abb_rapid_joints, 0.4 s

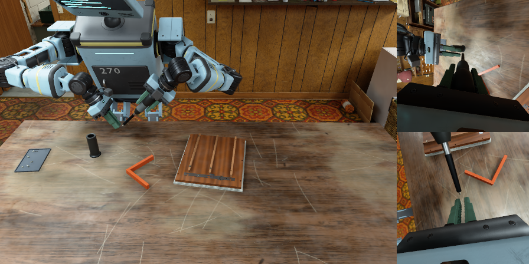R joints 118 26 -94 111 -92 55 0, 446 43 912, 4 52 -85, 100 -9 -1, 9. L joints 88 52 -42 112 -70 84 -130, 457 166 1009, -7 -70 -71, 7 71 -70, 36. Torso joints 386. Base. Camera 1488 387 1587, -83 -1 -56, -1 100 0
T_ROB_R: MoveAbsJ [117.6,25.6,-93.7,110.6,-92.2,55.0,0.3], vmax, fine, tool0;
T_ROB_R: g_MoveTo 9.1;
T_ROB_L: MoveAbsJ [87.8,51.8,-42.3,111.5,-69.7,83.9,-130.1], vmax, fine, tool0;
T_ROB_L: g_MoveTo 36.1;
Set_torso [385.9];
Set_base [0.0,0.0,0.0];

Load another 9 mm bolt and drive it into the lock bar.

T_ROB_R: MoveAbsJ [119.4,34.0,-94.6,113.3,-87.7,59.2,-7.5], vmax, fine, tool0;
T_ROB_R: g_MoveTo 12.1;
T_ROB_L: MoveAbsJ [91.9,53.8,-43.5,103.4,-71.0,92.8,-132.0], vmax, fine, tool0;
T_ROB_L: g_MoveTo 0.1;
Set_base [0.0,0.2,0.0];
